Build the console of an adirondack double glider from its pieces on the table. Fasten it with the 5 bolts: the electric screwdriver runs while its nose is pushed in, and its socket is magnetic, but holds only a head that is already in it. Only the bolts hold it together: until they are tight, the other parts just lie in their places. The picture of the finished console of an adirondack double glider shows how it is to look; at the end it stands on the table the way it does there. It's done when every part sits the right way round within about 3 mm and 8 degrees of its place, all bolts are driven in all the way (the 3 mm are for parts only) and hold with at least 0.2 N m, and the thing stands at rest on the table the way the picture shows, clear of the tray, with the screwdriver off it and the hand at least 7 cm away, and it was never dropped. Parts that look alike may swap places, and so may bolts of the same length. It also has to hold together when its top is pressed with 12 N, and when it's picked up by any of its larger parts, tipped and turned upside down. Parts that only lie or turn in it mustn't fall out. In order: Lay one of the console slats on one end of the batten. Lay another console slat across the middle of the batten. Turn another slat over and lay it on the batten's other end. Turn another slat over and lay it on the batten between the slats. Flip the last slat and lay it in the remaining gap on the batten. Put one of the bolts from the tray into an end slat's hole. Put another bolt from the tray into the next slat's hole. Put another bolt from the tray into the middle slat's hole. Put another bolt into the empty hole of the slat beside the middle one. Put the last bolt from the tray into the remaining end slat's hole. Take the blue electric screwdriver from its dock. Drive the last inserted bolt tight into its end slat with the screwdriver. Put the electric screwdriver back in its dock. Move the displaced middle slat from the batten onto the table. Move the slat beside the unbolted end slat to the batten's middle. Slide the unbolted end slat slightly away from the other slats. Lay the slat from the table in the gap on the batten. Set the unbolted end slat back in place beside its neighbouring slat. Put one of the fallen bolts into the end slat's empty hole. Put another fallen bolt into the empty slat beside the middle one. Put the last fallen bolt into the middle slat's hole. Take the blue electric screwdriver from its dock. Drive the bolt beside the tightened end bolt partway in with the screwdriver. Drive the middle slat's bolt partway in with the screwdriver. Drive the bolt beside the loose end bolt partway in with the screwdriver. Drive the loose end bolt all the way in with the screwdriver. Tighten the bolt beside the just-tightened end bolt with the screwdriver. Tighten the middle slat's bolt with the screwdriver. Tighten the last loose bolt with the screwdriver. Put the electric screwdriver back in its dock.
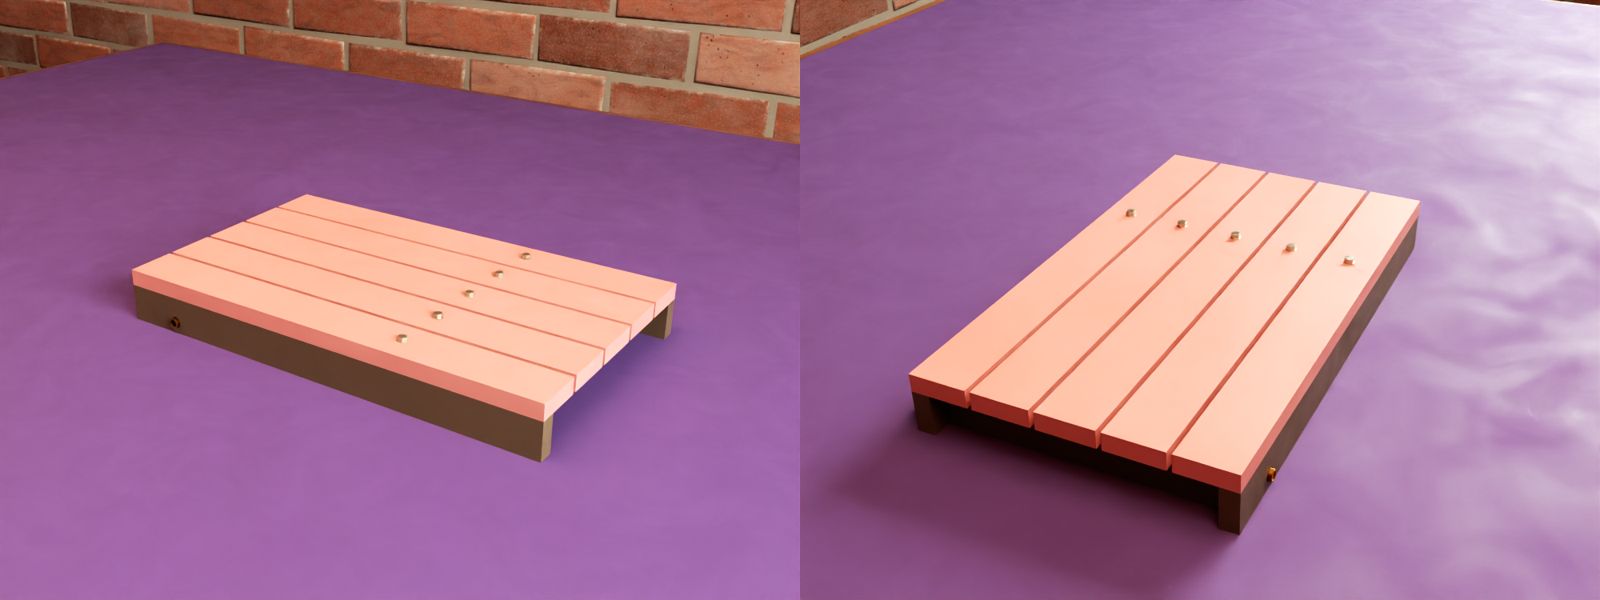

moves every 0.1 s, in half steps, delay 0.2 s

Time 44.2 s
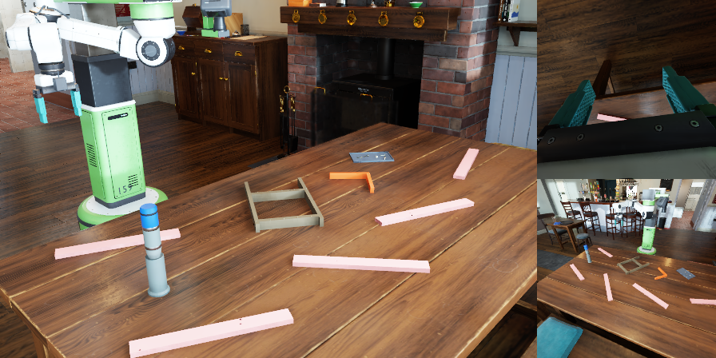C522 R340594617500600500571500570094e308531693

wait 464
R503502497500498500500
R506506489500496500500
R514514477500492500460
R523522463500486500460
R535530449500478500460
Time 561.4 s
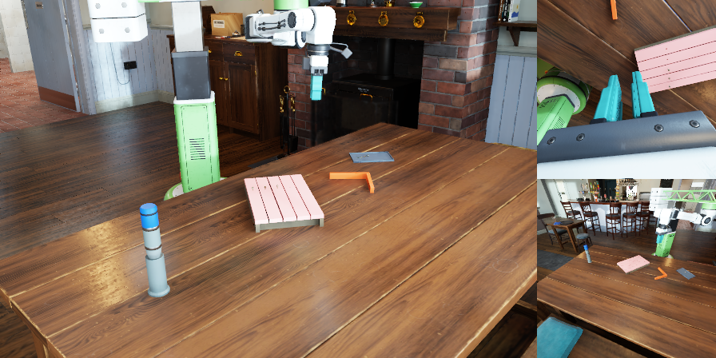C522 R531589642496600500499500400018e486542709

R547488541494560481500
R545492538491560481500
R545494535490562482500
R548498535487562485500
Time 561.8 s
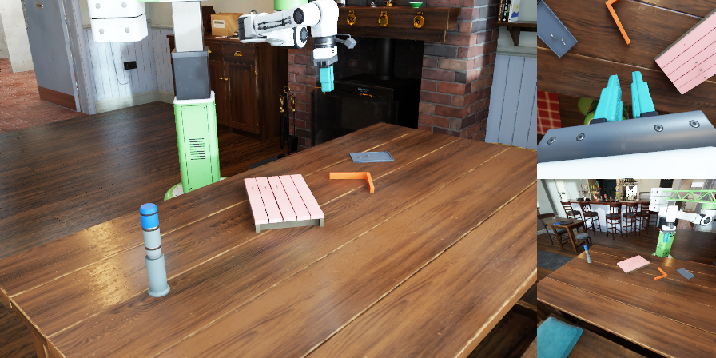C522 R542585651509600495455500411018e480542712

R548504535485560486500
R546508536484560488500
R542512535482562489500
R541516536482562492500e516486494
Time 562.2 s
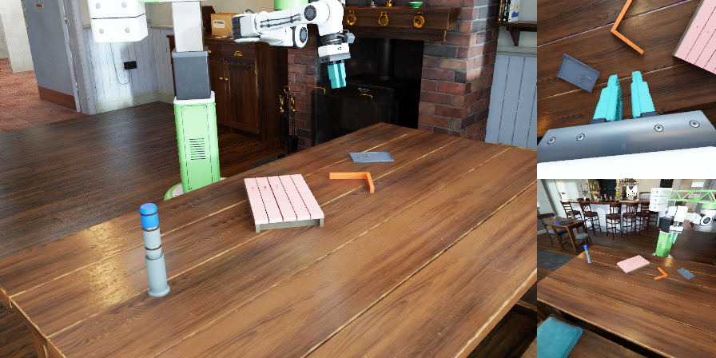C522 R552585659514597480421499439018e475541715

R541520536482560492500
R541524536480560496500
R538526536480562499500
R539528537482562500500
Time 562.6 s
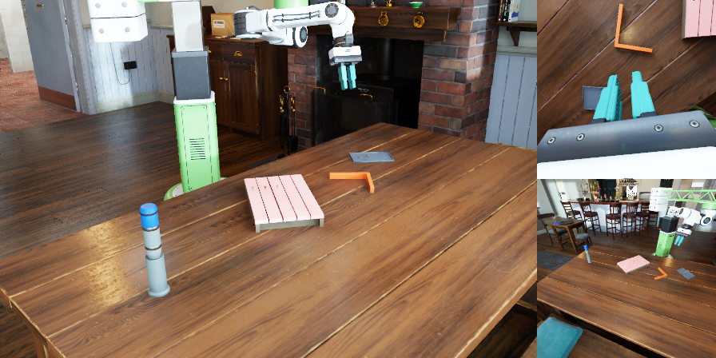C522 R561589666507592462402499480018e478538714

R538532542481560503500
R538540542481560506500
R536546543481562509500e624504477
R533552543482562510500e637492487
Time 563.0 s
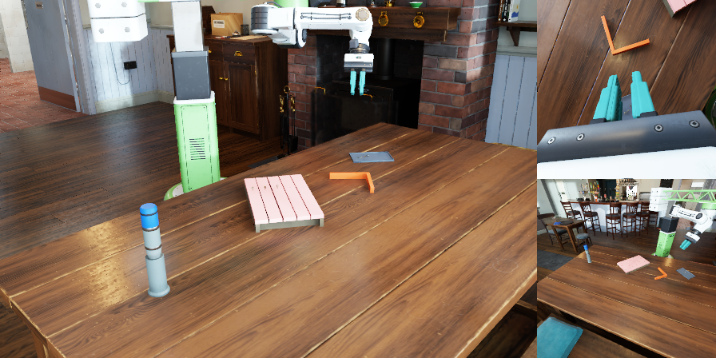C522 R569595675486586450403499525018e495535708

R535556544484560512500e643488500
R533564543487558512500e643498509
R531572540487556512500e631524511
R528576537489552512500e618544515
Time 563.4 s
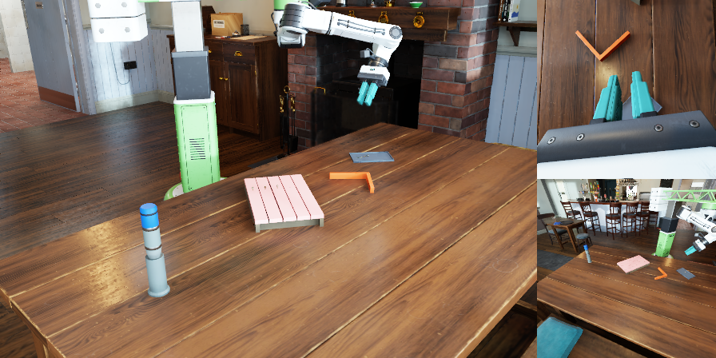C522 R576606684458577452424498565018e524534705

R529584535492546512500
R529586535494540511500
R524588535495536510500
R518586529497530508500
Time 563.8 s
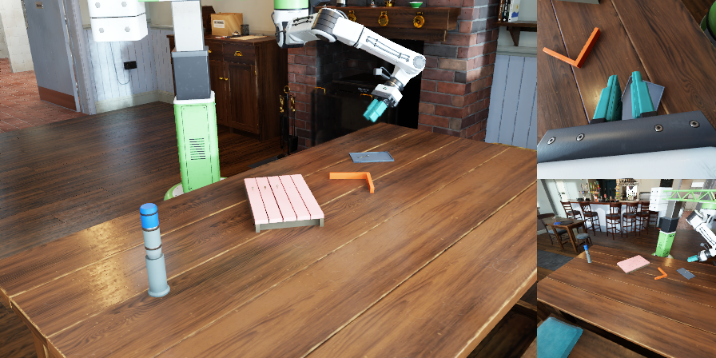C522 R583623692434568467454499589018e549543709

R513582521498522507500
R508572512498512504500
R505560506499506501500
R503542500
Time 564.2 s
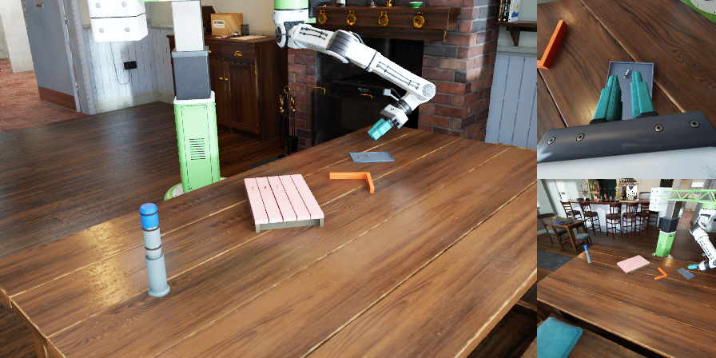C522 R587641698424562481475499597018e561562713

R501526499
R499514499
hold
hold
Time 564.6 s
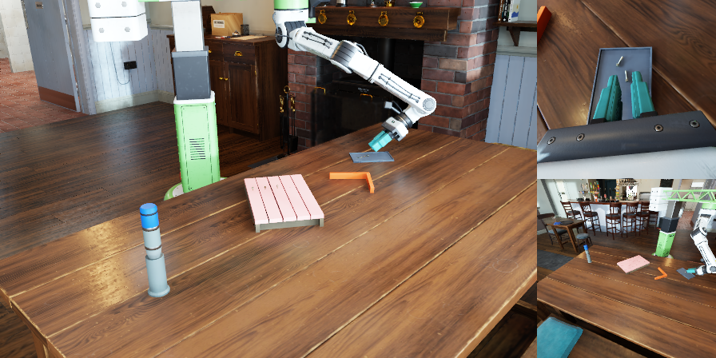C522 R588651699422561483478500598018e565570716

hold
hold
hold
hold
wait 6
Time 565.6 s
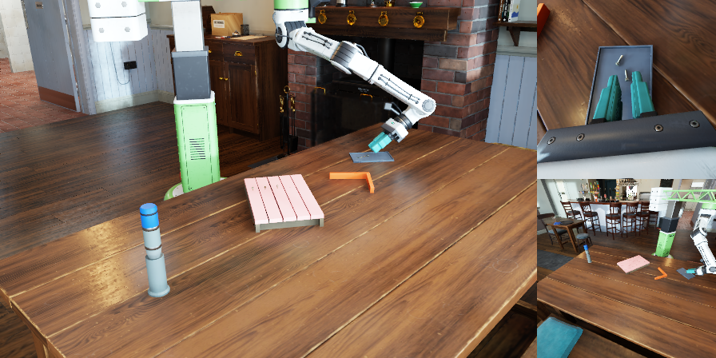C522 R587652699423561483478500598018e565570716

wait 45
R500500500500500500494
R497502500
R493504498
R489506497500498500504
R486506496
R485506495
R485508495
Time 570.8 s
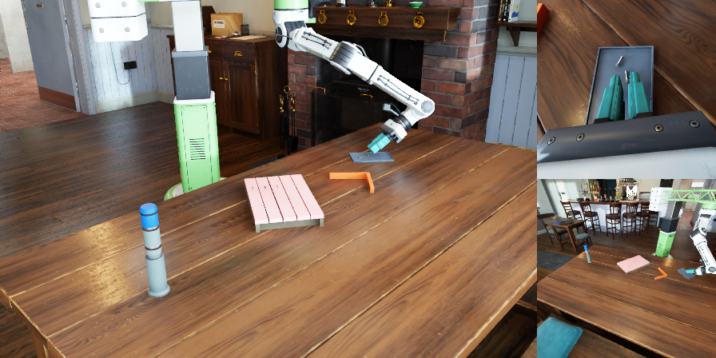C522 R586653698423561482478500597012e564570716

R485508498
R487508498
R493506498
R497506500
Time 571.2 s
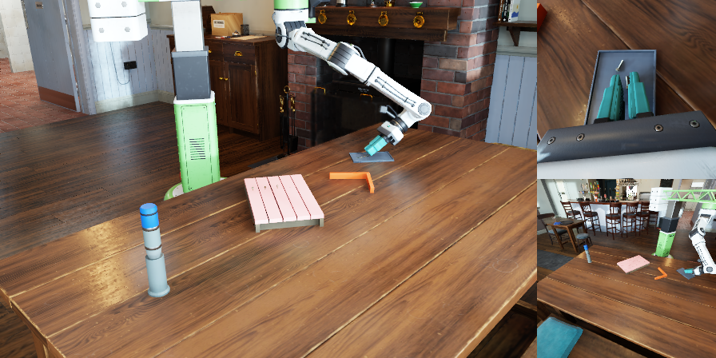C522 R583655698423561482477499597012e561571714

hold
R500502500
R500502500500498500488
hold
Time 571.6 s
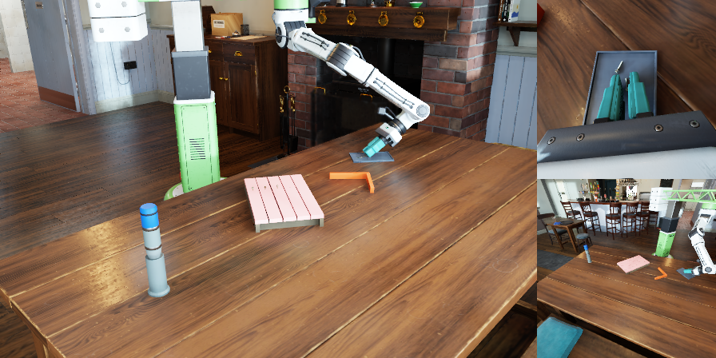C522 R582656698423561482477500597012e561571714

hold
hold
hold
hold
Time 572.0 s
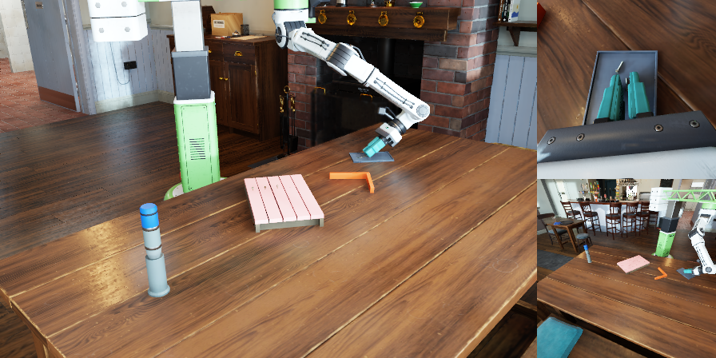C522 R582656697423561481476500597009e561571714

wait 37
R500500500
R500492500
R500480500
R499462501
R496450498501502499500
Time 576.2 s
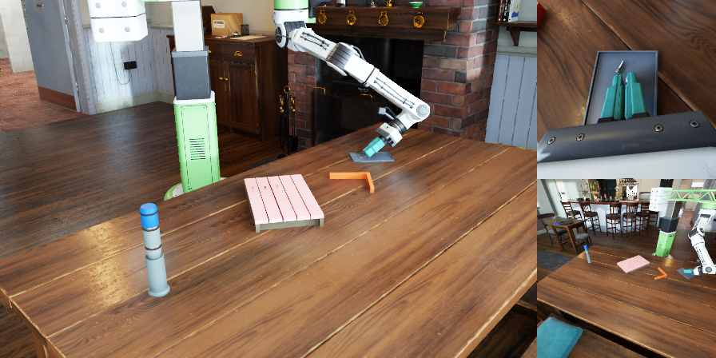C522 R582655697423561482476500597006e561571714

R488442489500506494500
R478444479502508490500
R465456464502514482500
R450472451504520475500
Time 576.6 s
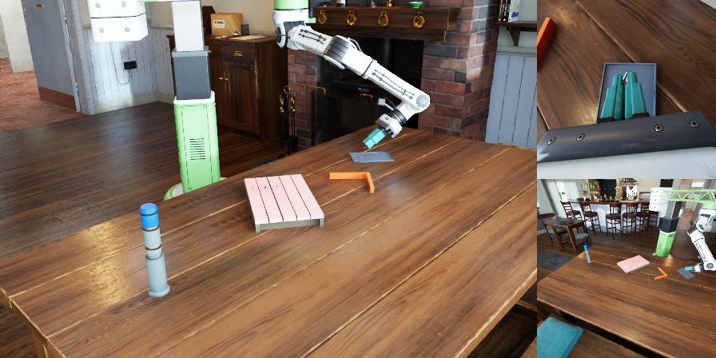C522 R581646696424563483478500598006e557563711

R438484440504522469500
R433490434503524465500
R433490429501526462500
R434492427499526463500
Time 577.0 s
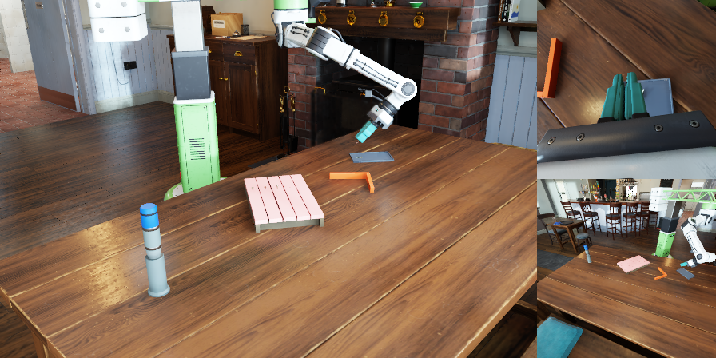C522 R571639687435575494490500600006e539555705

R433494426498526464500
R432496424496526463500
R433498423493526463500
R435498424492524464500
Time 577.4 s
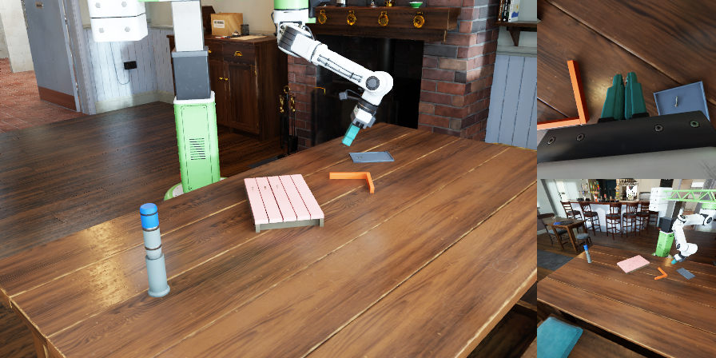C522 R557637671457590504510500600006e515552703

R436500426489524464500
R436502426488526465500
R435504424486526467500
R436506423485526465500
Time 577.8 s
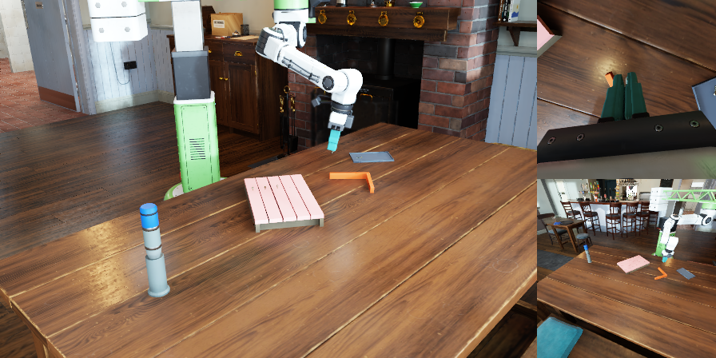C522 R543637654484599505528500596006e495555705

R432508421483526467500
R430510420480526469500
R433512420479526471500
R436512420478526469500
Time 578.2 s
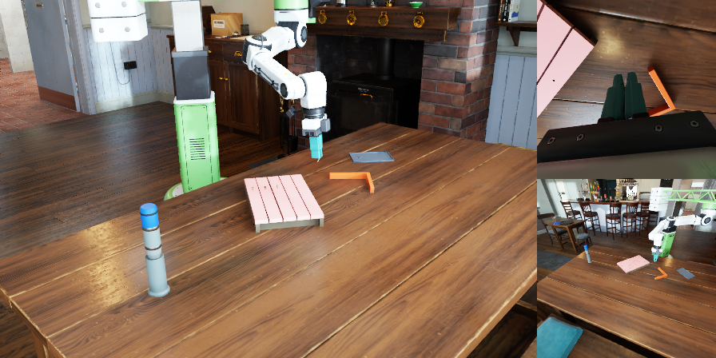C522 R529638638509599496547499588006e483562710

R438514419477524472500
R439514423477524475500
R451516437481520479500
R461516454485514484500
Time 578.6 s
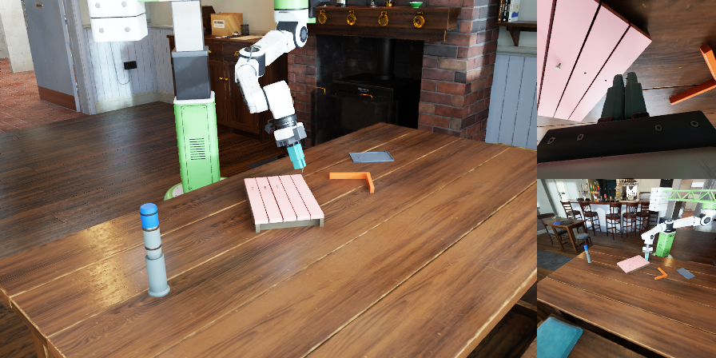C522 R515640620529593477562500578006e479572713

R479516471489508491500
R492512485494506497500
hold
R501502499
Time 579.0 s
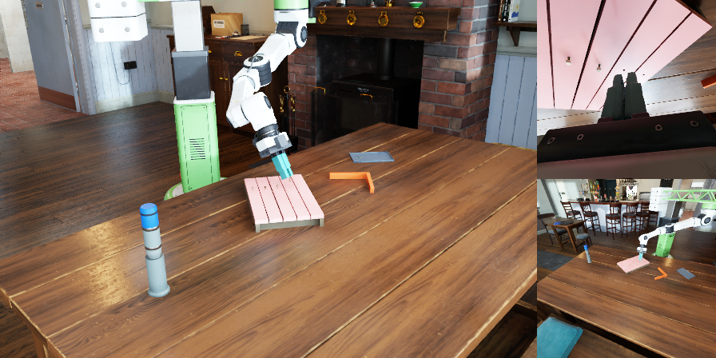C522 R506644610537586464571500571006e484580712

hold
hold
hold
hold
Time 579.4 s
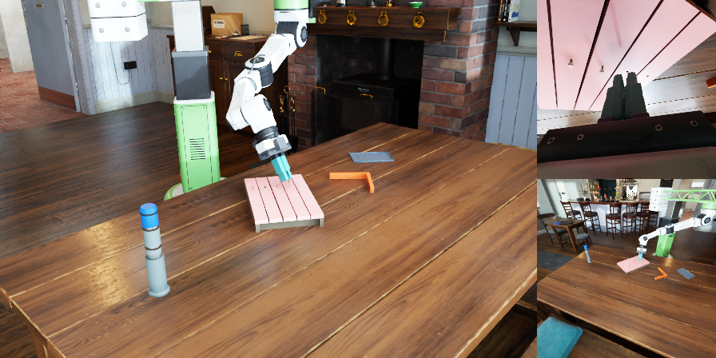C522 R506645609536586463572500570006e485580712

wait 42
R500502500
R500506500
R501510501
R500510503
R500508503
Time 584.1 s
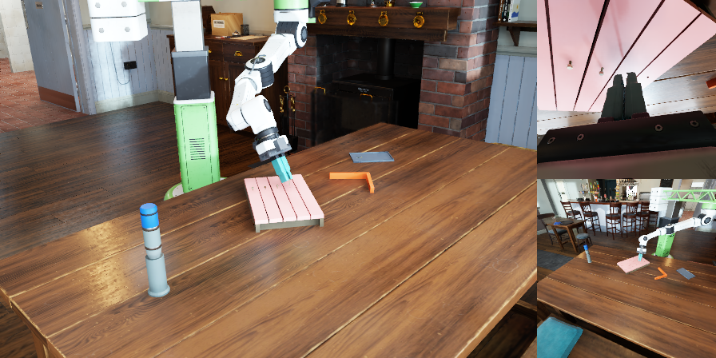C522 R506646609536586463572500570006e486581712

R500506500
hold
R503502500
hold
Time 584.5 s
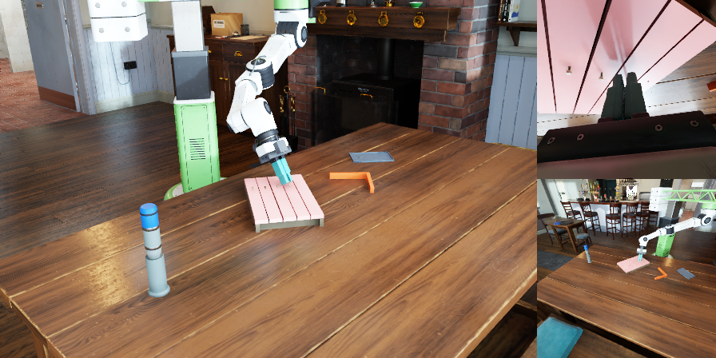C522 R506647609536586463572500570006e486582712

R500502503
hold
R498502504
R499502501
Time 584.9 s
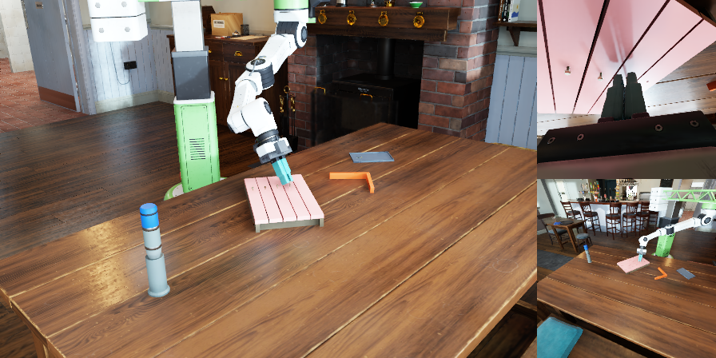C522 R506647609536585463572500570006e486582712

hold
R499498499
R500498497
hold
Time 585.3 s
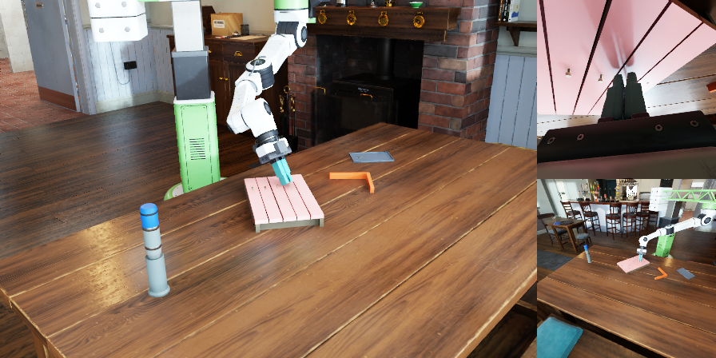C522 R506648610536586463572500570006e486582712

R501500499
R503502500
R501502501
R500502500
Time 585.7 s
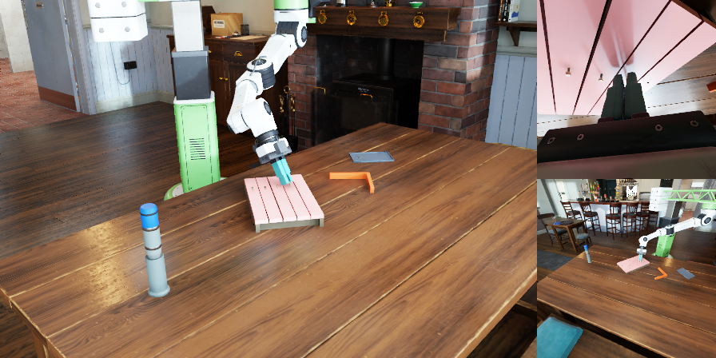C522 R506648609536586463572500570006e487582712

hold
hold
hold
hold
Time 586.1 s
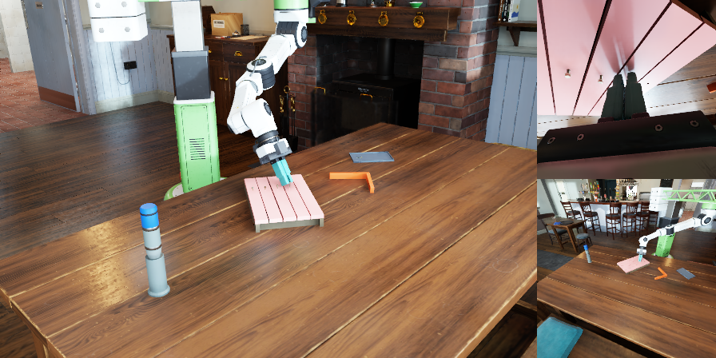C522 R506648609536586463572500570006e487582712

R500500500500500500515
R500500500500500500507
hold
hold
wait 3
